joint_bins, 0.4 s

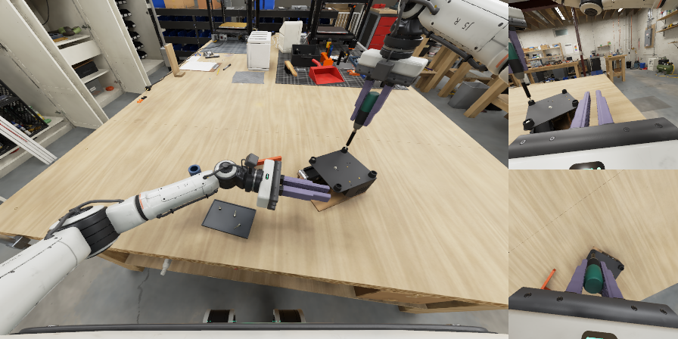R joints 102 31 -90 45 -87 102 62, 611 -328 220, 0 0 -100, -74 -67 0, 30. L joints 50 20 -72 87 -45 39 -85, 395 -180 134, -18 -98 -8, -98 18 0, 14. Torso joints 294. Base. Head 0 48. Camera 149 0 501, 67 0 -74, 0 -100 0

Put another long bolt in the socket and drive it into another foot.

127 129 128 129 128 127 128 0 127 127 128 126 128 129 126 28 128 128 128 128 128 128
